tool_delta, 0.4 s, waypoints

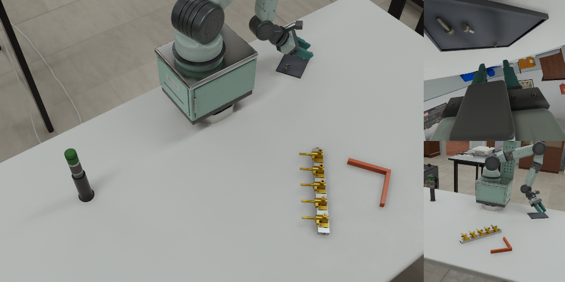R 346 1218 1364, 80 59 12, -10 -7 99, 38. Camera 1276, 0 79 61, 100 0 0

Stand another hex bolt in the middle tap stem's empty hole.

R514512505499498490500
